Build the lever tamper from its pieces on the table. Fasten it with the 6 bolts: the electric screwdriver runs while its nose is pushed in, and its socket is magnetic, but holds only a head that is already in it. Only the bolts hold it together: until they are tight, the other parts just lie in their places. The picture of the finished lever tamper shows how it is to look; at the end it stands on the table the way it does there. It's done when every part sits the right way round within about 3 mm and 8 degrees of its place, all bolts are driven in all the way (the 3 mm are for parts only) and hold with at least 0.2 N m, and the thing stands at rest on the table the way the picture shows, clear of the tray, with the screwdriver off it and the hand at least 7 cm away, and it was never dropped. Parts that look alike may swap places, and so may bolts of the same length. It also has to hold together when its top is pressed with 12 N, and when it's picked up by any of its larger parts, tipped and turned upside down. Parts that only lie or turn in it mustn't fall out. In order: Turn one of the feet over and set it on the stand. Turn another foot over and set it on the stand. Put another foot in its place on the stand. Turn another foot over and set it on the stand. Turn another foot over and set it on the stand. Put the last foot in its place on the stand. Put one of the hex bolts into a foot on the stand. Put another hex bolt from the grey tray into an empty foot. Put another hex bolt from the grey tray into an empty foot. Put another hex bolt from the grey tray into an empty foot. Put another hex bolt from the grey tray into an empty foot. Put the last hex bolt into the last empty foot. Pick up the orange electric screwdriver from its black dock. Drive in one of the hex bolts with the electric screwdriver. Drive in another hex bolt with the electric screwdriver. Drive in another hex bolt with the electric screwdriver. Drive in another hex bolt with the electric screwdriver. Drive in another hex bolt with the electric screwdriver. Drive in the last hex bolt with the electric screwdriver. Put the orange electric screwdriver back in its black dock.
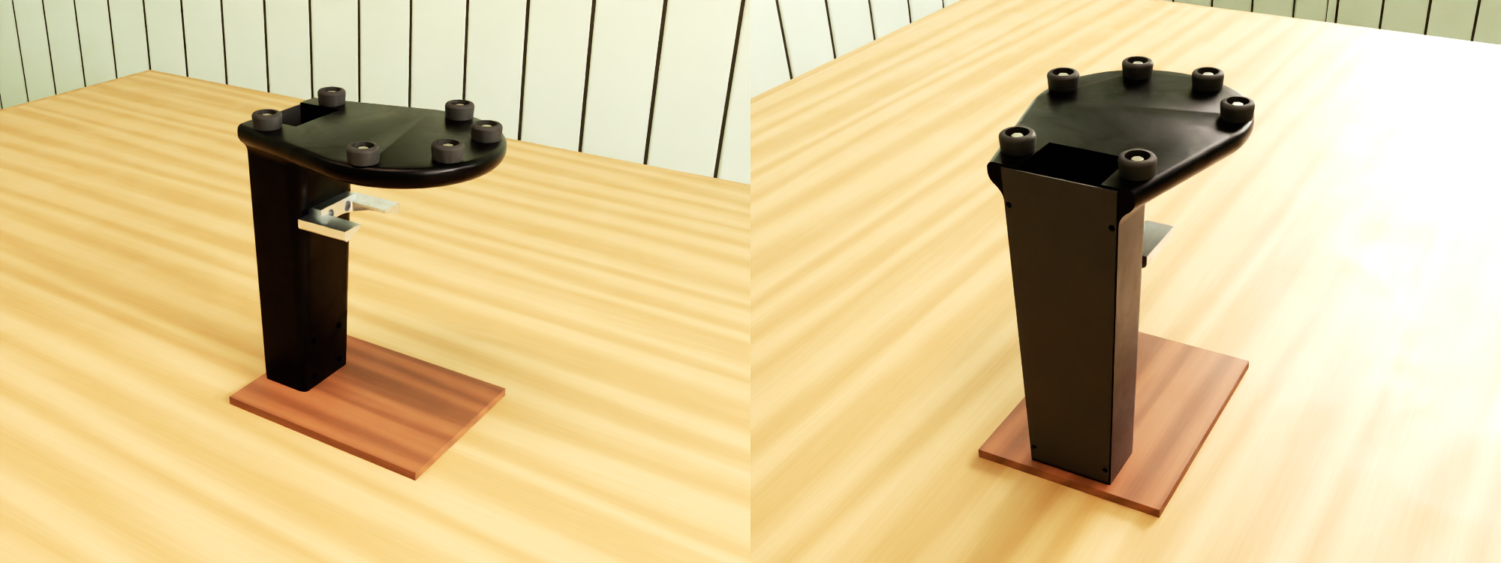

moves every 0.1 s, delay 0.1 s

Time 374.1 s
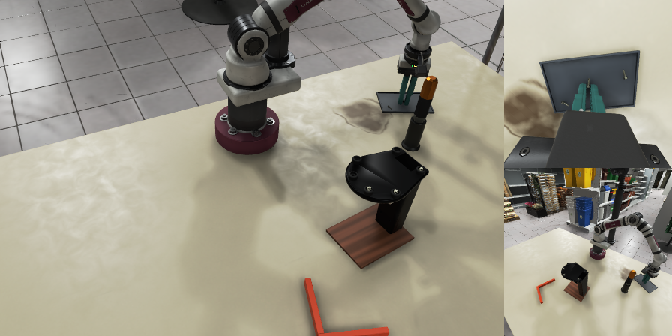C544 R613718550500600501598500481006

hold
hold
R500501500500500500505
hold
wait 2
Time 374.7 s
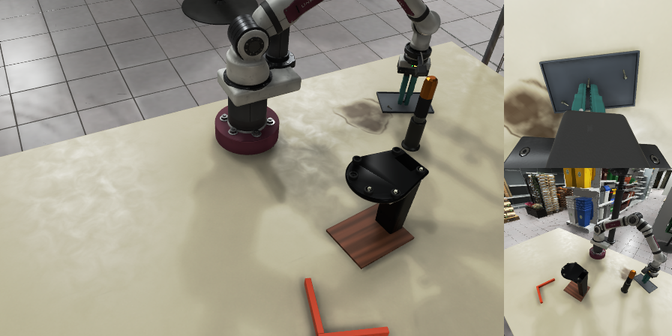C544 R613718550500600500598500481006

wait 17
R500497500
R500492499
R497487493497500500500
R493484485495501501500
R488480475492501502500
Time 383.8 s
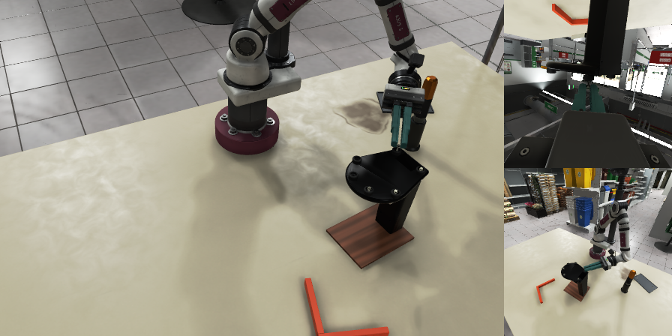C544 R575663440477519404597499477006

hold
R500501500
R500501500
R500501500
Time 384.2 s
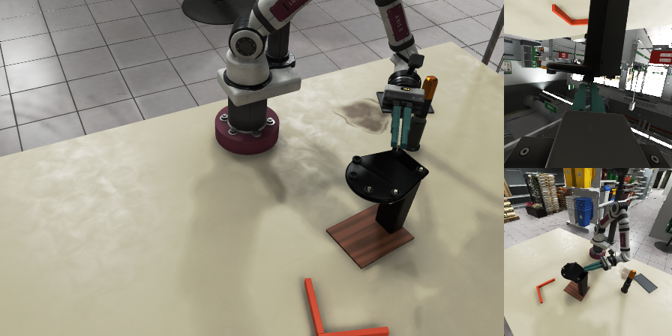C544 R575664440477519404597499477006

hold
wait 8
R500501500
hold
hold
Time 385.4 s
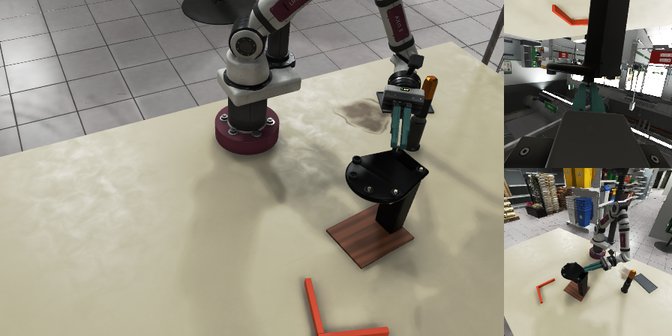C544 R575664440477519404597499477006

hold
hold
hold
hold
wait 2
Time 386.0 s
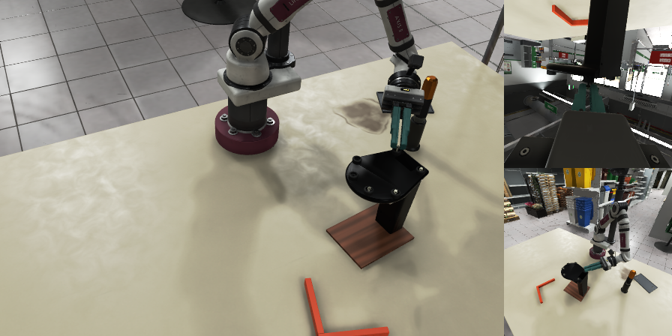C544 R575664440477519404597499477006

R500501500
hold
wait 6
R500501501
hold
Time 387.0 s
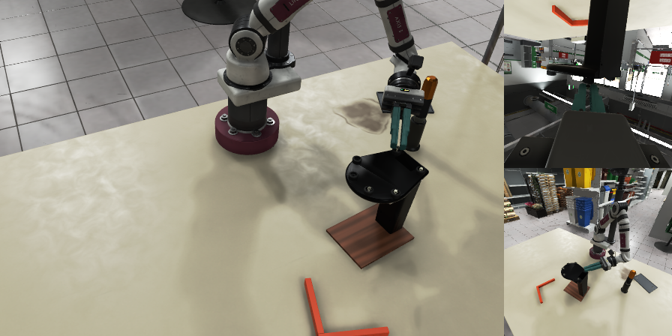C544 R575665441477519404597499477006

R500501500
R500501500
R500501500
hold
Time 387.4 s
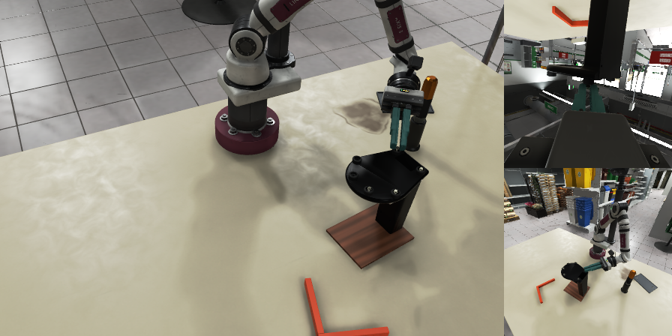C544 R575665441477519404597499477006

hold
hold
hold
hold
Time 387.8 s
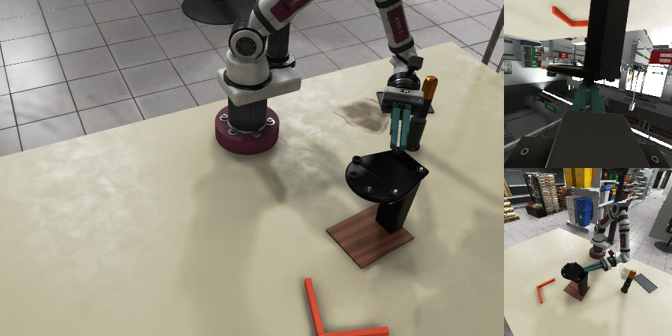C544 R575665441477519404597499477006

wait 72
R500500500500500500515
R500500500500500500506
hold
hold
hold
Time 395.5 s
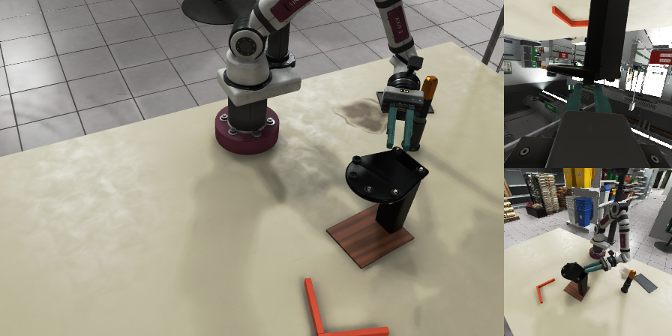C544 R575665441477519404597499477013

R500496500
R499491501
R499491512501499500500
R499496525502498500500
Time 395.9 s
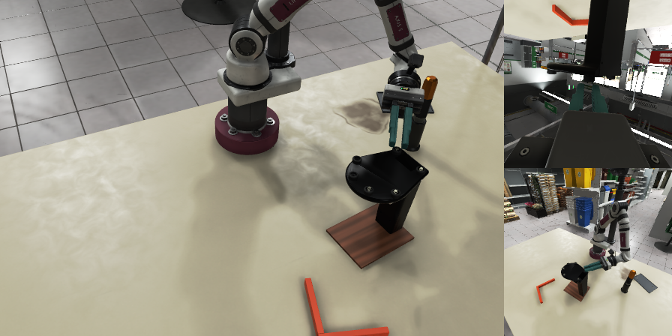C544 R575663441478519404597499477012

R498502537504498499500
R499507546506498498500
R500510552509497497500
R501511554512495497500
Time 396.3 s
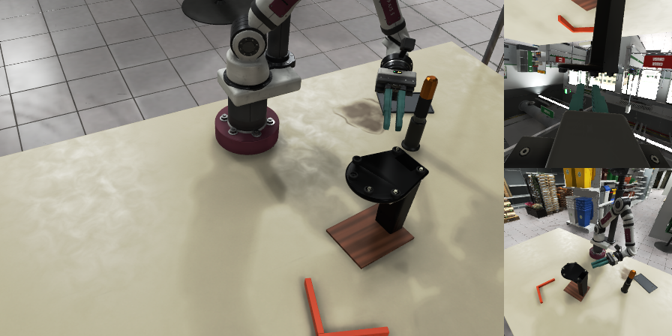C544 R575664459482526405598499481012

R506513554514494496500
R511515552517493496500
R517519549520492496500
R523522547521492496500
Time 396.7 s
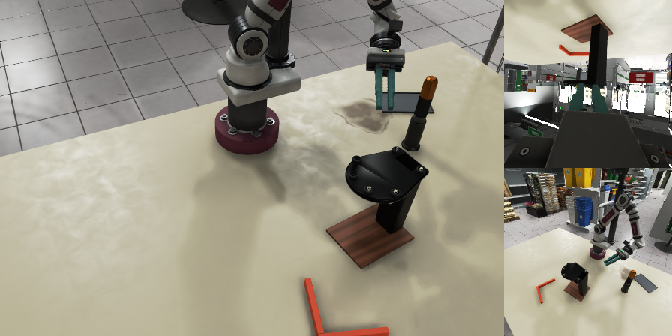C544 R578670482494547412600497492012

R528523545522492496500
R531523543522492496500
R533523543522492496500
R534525543522491497500
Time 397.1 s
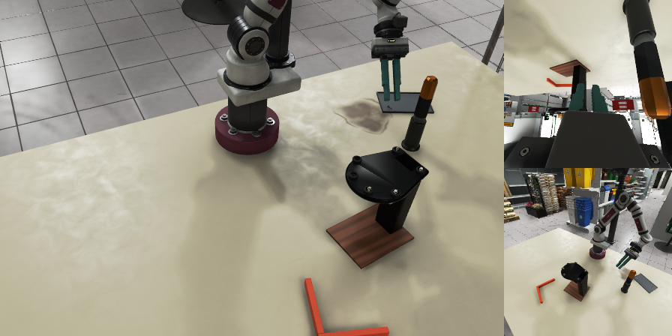C544 R588678499505568427600493501012

R534526542521491497500
R533527541520492497500
R532526541520493498500
R532525542520493499500
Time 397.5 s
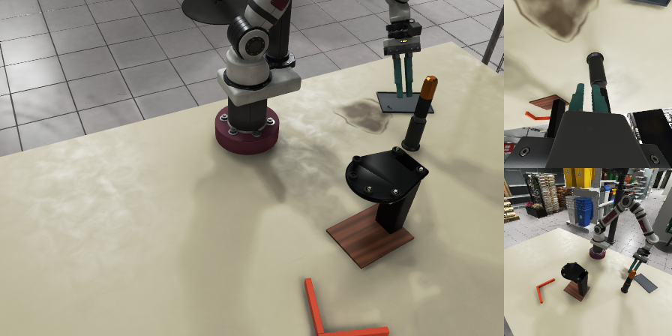C544 R603691519515587454599488510012

R531525542519492499500
R530524542519493499500
R530524542518494499500
R529524542518494499500
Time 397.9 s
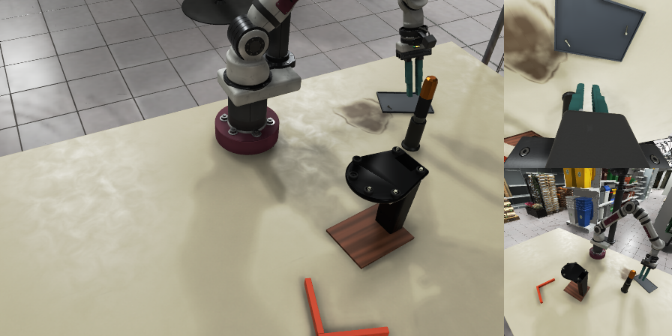C544 R616701538518596479598485516012

R525522540516494500500
R521519535514495500500
R516514527511496499500
R511509518508497499500
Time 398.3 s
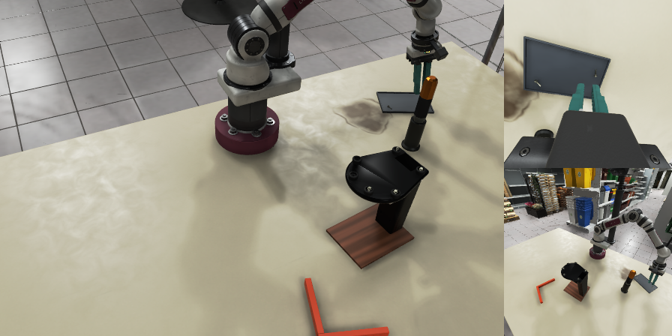C544 R625710554517598500596483520012

R506505510
hold
hold
hold
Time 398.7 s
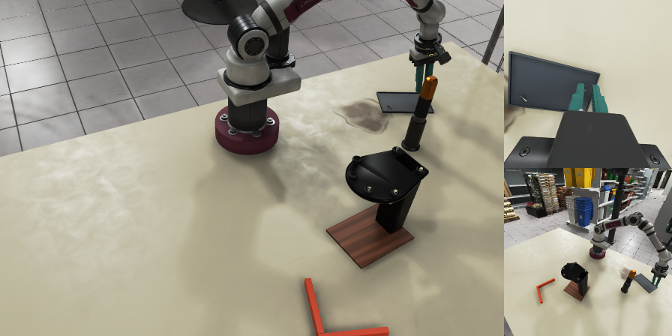C544 R627712557518598506596481521012

hold
hold
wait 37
R501503495
R502506490
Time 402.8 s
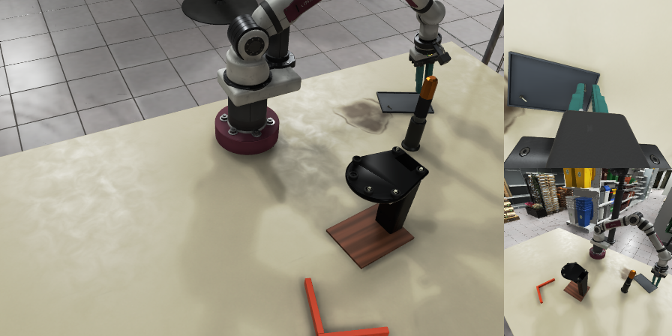C544 R628712556518598506596481521012

R502508488
R501509489
R501509493
R501507497
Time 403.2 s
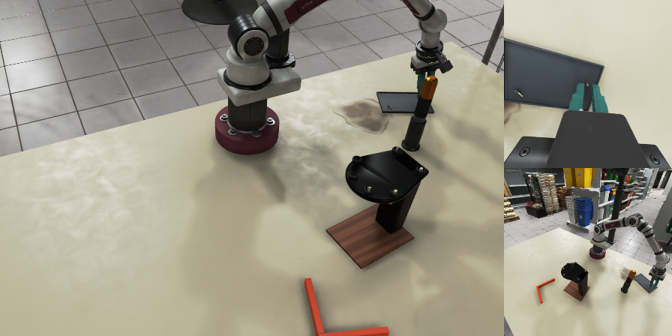C544 R628716552518598506596481521012

R501504500
R500502500
hold
R500501500
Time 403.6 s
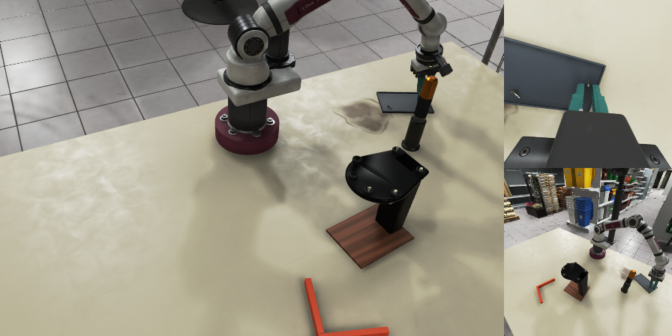C544 R629717552518598506596481521012

hold
R500502500
R500502500500500500494
hold
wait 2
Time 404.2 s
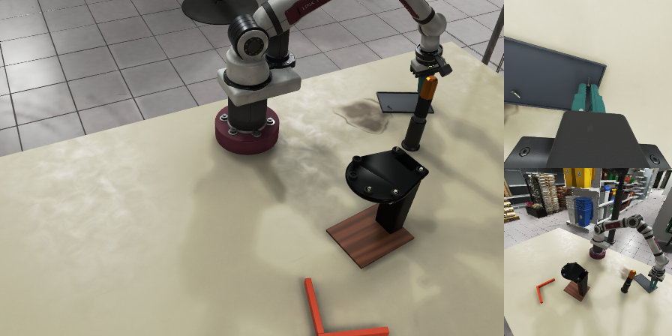C544 R629717552518598506596481521006

hold
R501501500500500500497
hold
hold
R500501500500500500505
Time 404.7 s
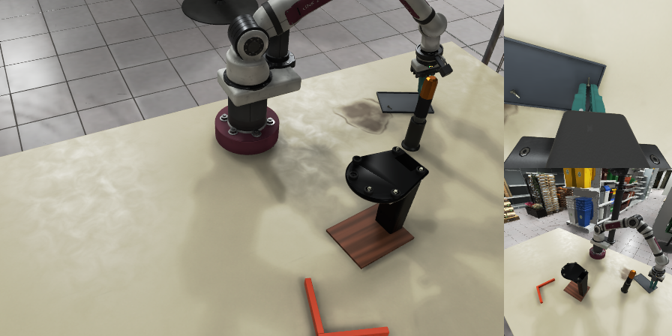C544 R629717552518598506596482521006

hold
hold
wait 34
R500498500
R499493500
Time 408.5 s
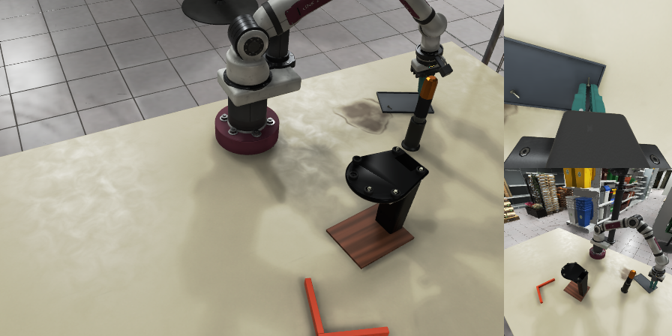C544 R629717552518598506596482521006

R497487497
R493483492500501500500
R487479484499502500500
R482474476497502501500
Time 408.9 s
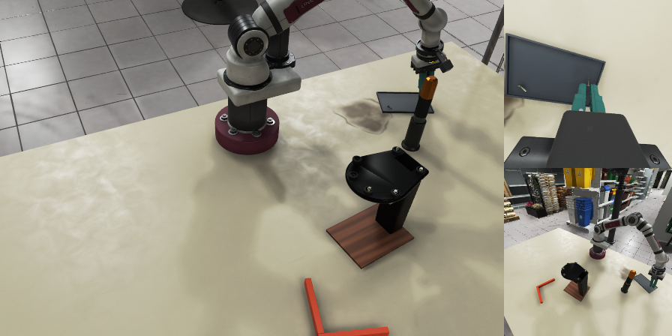C544 R627711550518598506596481520006

R479471470497503502500
R477470466496503502500
R475470466496503502500
R473470467495504502500
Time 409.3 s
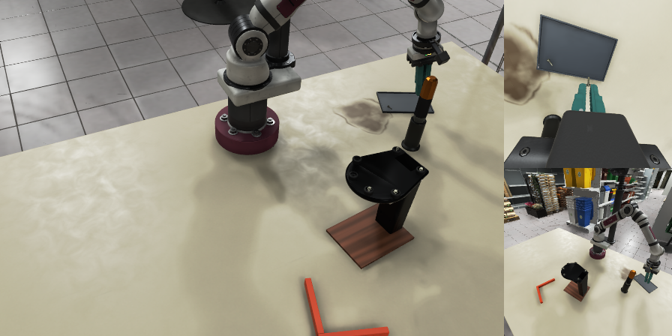C544 R619700538518598502597482518006

R472471467494504502500
R471472467494504502500
R470474468494504502500
R469476468493505502500
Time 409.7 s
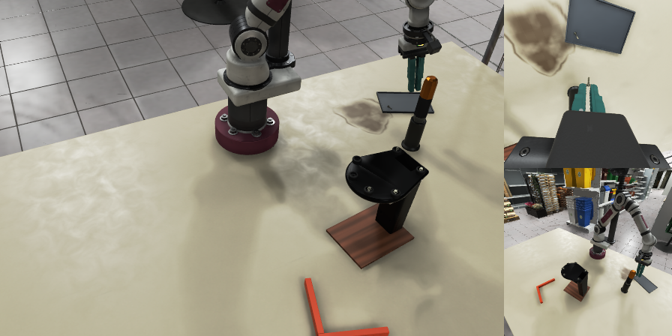C544 R607688524517598495598484513006

R467477466491506503500
R466479466490506503500
R465481467489506503500
R464483467488506503500
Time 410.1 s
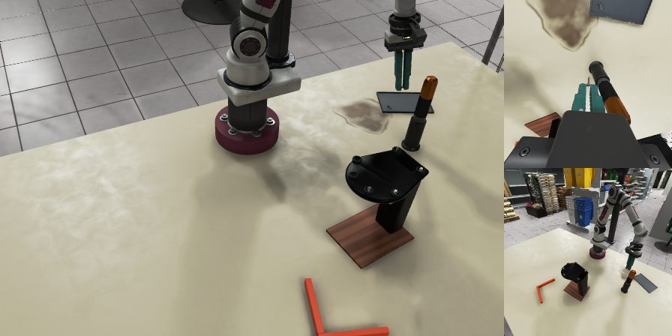C544 R592677508515597481599487507006

R464484466486507503500
R463486463483509504500
R462489460480510505500
R464492458477511506500
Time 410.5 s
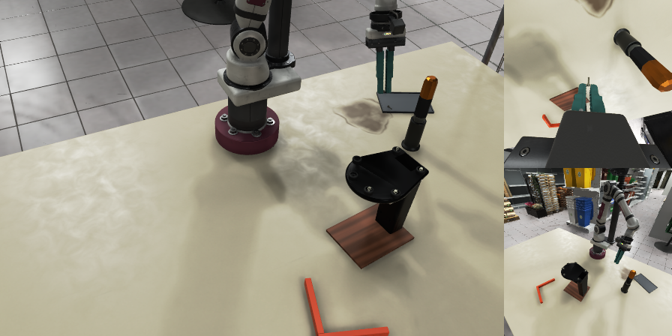C544 R576671492508591460600490498006

R468494456474511507500
R473495456472511508500
R480494457472511508500
R486491456472510508500
